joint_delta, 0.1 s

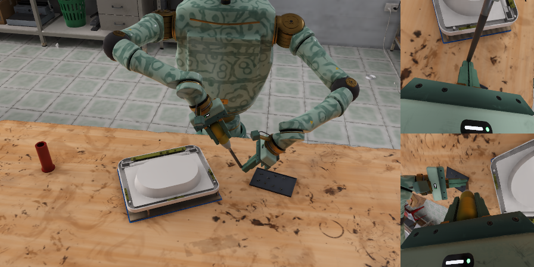R joints 109 21 -105 91 128 -60 63, 513 29 202, 1 50 -87, 26 -84 -48, 33. L joints 70 43 -75 92 117 -69 146, 513 115 80, 0 -62 -79, -100 0 0, 1. Torso joints 280. Base. Camera 1470 75 937, -79 -10 -60, -12 99 0

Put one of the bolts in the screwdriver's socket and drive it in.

R500502502500505496497467 L499502499503495505505515 B500500500
